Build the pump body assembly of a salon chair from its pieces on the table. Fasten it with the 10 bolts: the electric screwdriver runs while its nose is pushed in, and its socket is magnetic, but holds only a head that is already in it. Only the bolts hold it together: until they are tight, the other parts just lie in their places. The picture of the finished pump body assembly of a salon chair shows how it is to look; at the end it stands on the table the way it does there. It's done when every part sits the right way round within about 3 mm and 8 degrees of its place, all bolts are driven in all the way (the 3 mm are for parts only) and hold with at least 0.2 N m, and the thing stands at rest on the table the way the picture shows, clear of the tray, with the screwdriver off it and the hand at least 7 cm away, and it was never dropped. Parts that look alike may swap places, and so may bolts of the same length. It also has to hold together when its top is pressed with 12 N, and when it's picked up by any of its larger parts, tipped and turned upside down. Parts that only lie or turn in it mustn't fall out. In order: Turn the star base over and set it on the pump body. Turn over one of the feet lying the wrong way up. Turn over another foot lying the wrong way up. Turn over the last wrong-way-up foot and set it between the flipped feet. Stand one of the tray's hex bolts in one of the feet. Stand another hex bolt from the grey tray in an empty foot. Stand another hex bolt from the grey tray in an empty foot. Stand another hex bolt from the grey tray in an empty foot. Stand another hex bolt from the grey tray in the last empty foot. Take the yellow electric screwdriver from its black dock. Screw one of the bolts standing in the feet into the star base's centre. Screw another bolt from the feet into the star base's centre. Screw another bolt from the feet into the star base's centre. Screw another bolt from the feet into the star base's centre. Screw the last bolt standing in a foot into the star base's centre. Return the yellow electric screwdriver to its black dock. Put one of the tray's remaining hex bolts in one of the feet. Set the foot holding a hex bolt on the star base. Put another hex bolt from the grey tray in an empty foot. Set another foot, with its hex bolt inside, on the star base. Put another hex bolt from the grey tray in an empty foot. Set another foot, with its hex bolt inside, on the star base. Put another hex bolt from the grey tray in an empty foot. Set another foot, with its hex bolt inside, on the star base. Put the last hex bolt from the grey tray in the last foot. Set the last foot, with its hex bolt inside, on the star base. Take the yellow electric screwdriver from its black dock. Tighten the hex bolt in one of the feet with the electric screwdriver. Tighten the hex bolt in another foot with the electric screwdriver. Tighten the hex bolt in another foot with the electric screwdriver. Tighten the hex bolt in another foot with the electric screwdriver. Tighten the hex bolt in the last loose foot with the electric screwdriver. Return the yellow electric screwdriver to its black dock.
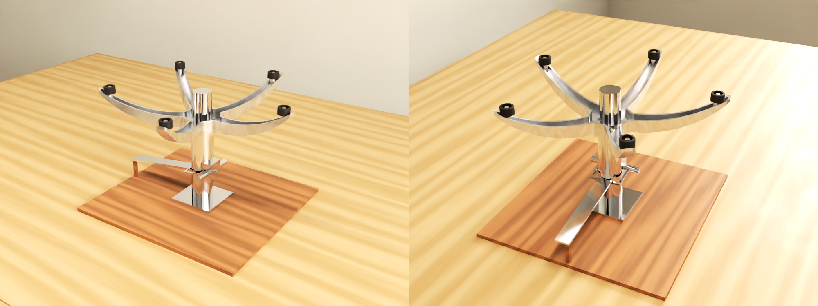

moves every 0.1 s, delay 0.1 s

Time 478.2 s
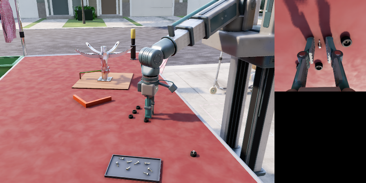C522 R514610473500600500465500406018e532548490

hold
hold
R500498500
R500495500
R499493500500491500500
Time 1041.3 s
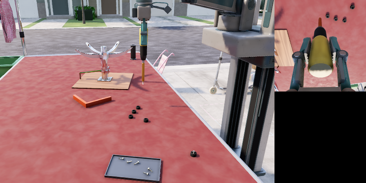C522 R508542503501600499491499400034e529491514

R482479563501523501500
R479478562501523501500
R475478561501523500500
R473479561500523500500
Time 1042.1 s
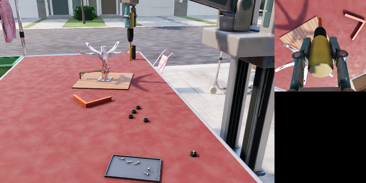C522 R491528544501600499441499419034e514480549

R461480553501521501500
R459481552501520501500
R457481551500519501500
R454482549500517500500
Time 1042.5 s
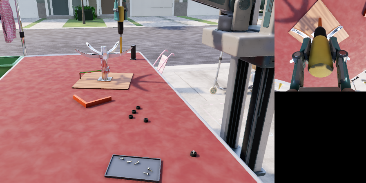C522 R479523558500600499426499433034e505475559

R455482546500515500500
R457483540501513500500
R461485536501510500500
R466489532500508500500
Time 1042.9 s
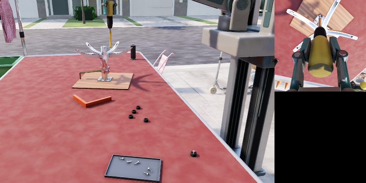C522 R465518572500600499416499446034e491470572

R474496526500505500500
R482501519
R491503511
hold
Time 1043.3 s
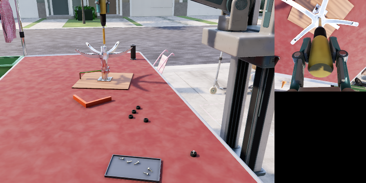C522 R456517580500600499413500451034e481468579

hold
hold
hold
hold
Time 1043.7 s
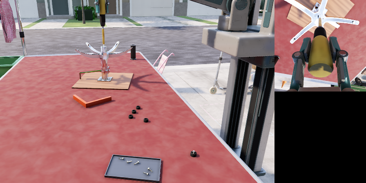C522 R456517581500600499413499451034e480469580

hold
hold
hold
hold
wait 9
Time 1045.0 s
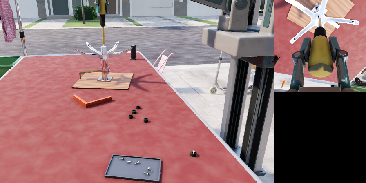C522 R456517581500600499413499451034e480469580

hold
hold
hold
hold
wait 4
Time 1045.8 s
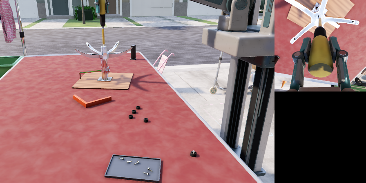C522 R456517581500600499413499451034e480469580

hold
hold
hold
hold
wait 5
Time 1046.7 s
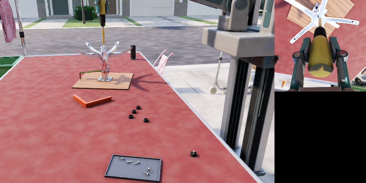C522 R456517581500600499413499451034e480469580

hold
hold
hold
hold
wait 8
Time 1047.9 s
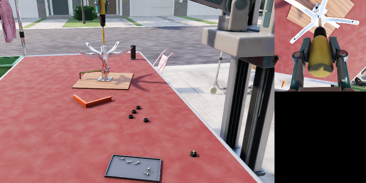C522 R456517581500600499413499451034e480469580

hold
hold
hold
hold
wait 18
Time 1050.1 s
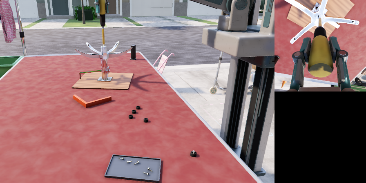C522 R456517581500600499413499451034e480469580

hold
hold
hold
hold
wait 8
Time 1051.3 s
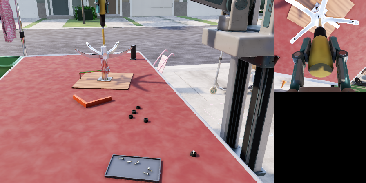C522 R456517581500600499413499451034e480469580

hold
hold
hold
hold
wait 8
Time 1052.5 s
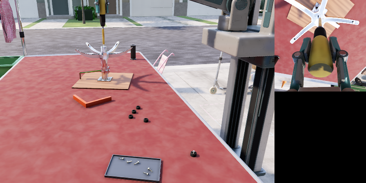C522 R456517581500600499413499451034e480469580

R500501499
R500504499
R500510498
R500517499
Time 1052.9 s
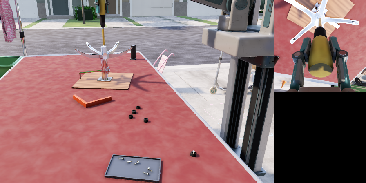C522 R456518581500600499413499451034e480470580

R500522499
R500524500
R500523500
R500520501
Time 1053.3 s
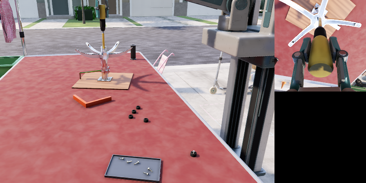C522 R456525580500600499413500451034e480476580

R500514501
R500509501
R500505501
hold
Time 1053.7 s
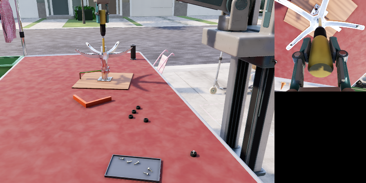C522 R456530581500600499413499451034e480480580

hold
hold
hold
hold
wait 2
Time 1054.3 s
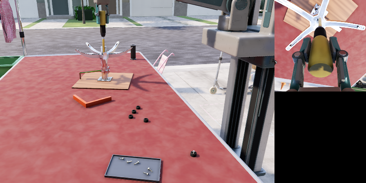C522 R456530581500600499413499451034e480480580

hold
hold
hold
hold
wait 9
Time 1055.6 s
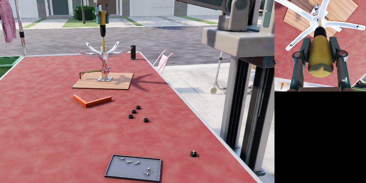C522 R456530581500600499413499451034e480480580

hold
hold
hold
hold
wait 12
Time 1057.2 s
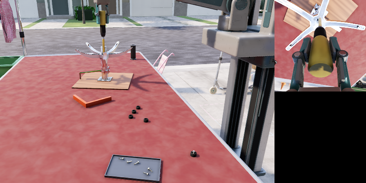C522 R456530581500600499413499451034e480480580

hold
hold
hold
hold
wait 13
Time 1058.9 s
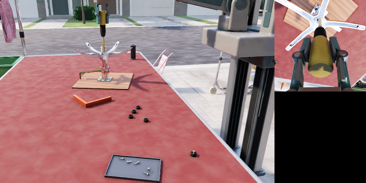C522 R456530581500600499413499451034e480480580

hold
hold
hold
hold
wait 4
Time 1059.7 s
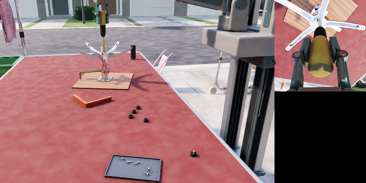C522 R456530581500600499413499451034e480480580

hold
hold
hold
hold
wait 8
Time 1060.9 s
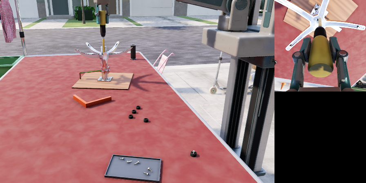C522 R456530581500600499413499451034e480480580

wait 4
R501501500
R501503500
R501504500
R500503500
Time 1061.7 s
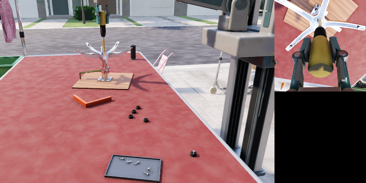C522 R456531581500600499413499451034e480480580

R500503500
R500503500
R500499500
hold
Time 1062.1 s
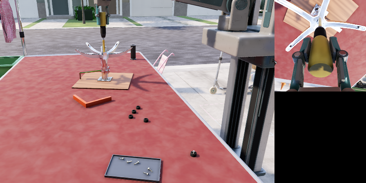C522 R456532581500600499413499451034e480481580

hold
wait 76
R500500500
hold
R500501500
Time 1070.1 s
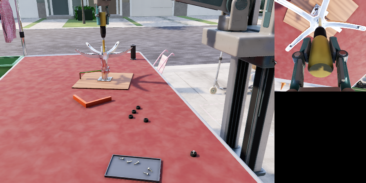C522 R456532581500600499413499451034e481481580

R500501500500501500500
R500501500
R500501500
R500501500
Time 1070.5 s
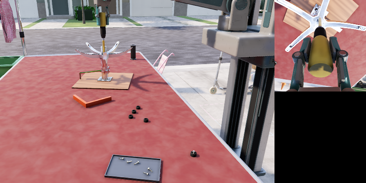C522 R456532581500600499413499451034e481482580

R500501499
R500501499
hold
R500500500
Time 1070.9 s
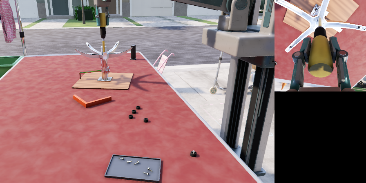C522 R456533581500600499413500451034e480482580

hold
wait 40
R500500499
R500501499
R500503499
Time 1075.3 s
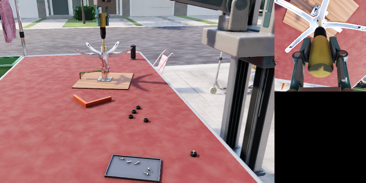C522 R456533581500600499413500451034e480482580

R500504500
R500505500
hold
R500504500
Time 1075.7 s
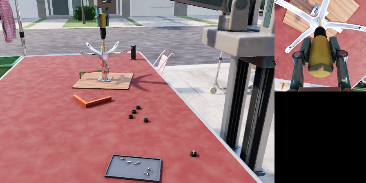C522 R456534581500600499413500451034e480483580

hold
hold
hold
hold
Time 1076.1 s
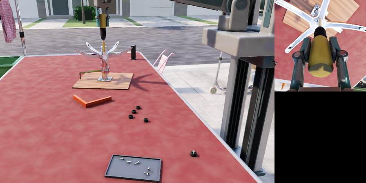C522 R456534581500600499413500451034e480483580

hold
R500503500
hold
hold
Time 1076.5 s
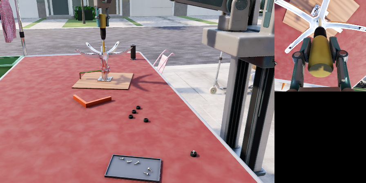C522 R456534581500600499413500451034e480483580

R500503500
hold
hold
R500503499
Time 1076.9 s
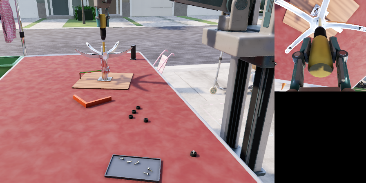C522 R456534581500600499413500451034e480484580

hold
hold
R500503500
R500503500
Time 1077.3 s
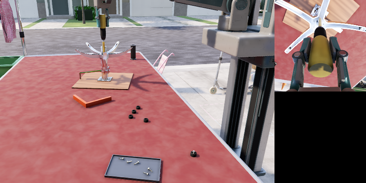C522 R456534581500600499413500451034e480484580

hold
R500503500
hold
R500503500
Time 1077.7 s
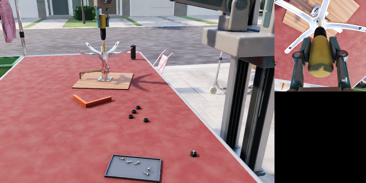C522 R456535581500600499413500451034e481484580

hold
R500503500
hold
R500503500
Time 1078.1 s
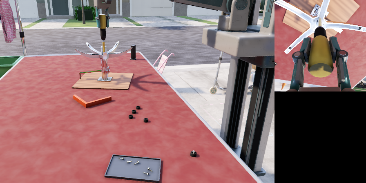C522 R456535581500600499413500451034e480484580

hold
R500503500
hold
R500503500
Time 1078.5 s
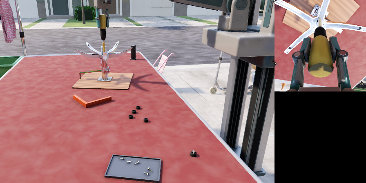C522 R456535581500600499413500451034e480484580

R500503500
hold
R500503500
hold
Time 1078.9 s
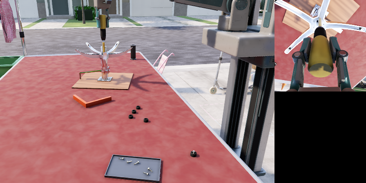C522 R456535581500600499413500451034e480484580

hold
hold
hold
hold
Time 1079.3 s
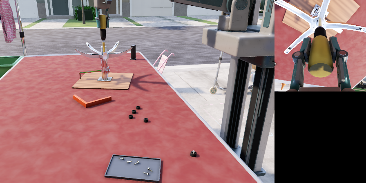C522 R456535581500600499413500451034e480484580

hold
hold
hold
hold
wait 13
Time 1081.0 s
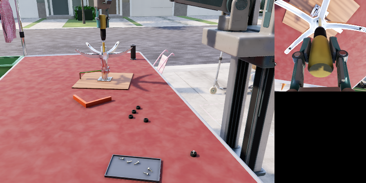C522 R456535581500600499413500451034e480484580

hold
hold
hold
hold
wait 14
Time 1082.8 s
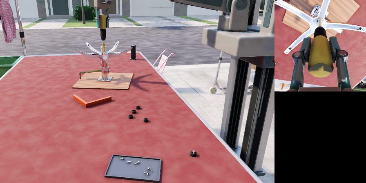C522 R456535581500600499413500451034e480484580

hold
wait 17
R500501500
R500500499
R500497499
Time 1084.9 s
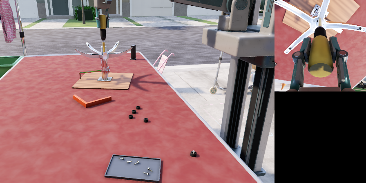C522 R456535581500600499413500451034e480484580

R500494499
R500490499
R500484499
R500477499
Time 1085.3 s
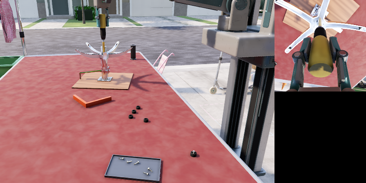C522 R456533580500600499413500451034e480483580

R500473499
R500467498
R501464497
R502464494
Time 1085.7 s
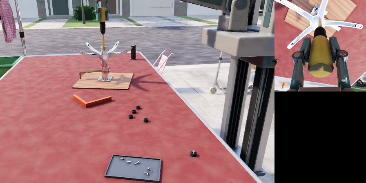C522 R456525580500600499413499451034e480477580

R505468489
R511477477500499500500
R519487463
R525496451500498500500
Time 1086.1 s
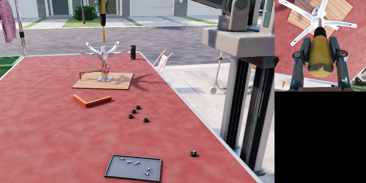C522 R458516576500600499413499451034e481468577

R529501444500497500500
R530503442
R531505442499497500500
R531506441499497500500
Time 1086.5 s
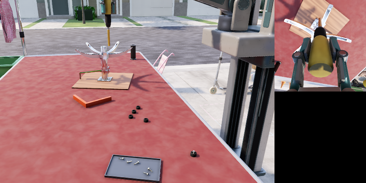C522 R467516559500600499414499449034e490468563

R531508440499496500500
R531507438500496500500
R532507438500496500500
R532506438500496500500
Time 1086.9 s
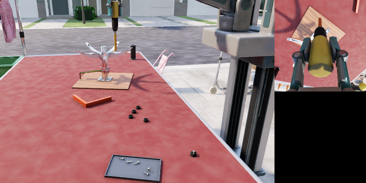C522 R478519537500600499417499445034e502471543

R531506440499496500500
R531505440499496500500
R531504440499495500500
R531502440499495500500
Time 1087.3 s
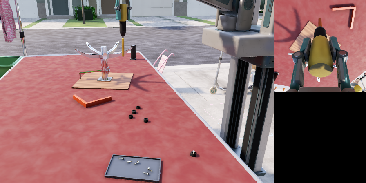C522 R487520520500600499419499442034e509472531

R531501438500495500500
R530501437500495500500
R530502437500495500500
R531502438499495500500
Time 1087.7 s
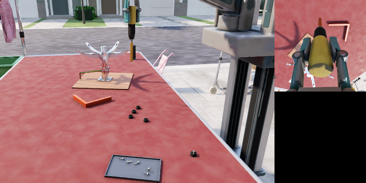C522 R498521498499600499423499437034e519473511

R531503438499495499500
R530503438499495499500
R529505439499495499500
R529509440499495500500
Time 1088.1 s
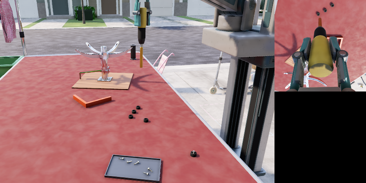C522 R507522481500600499426499433034e525474499

R530513439500495500500
R530516441500495500500
R530518441500496500500
R530520444499496500500
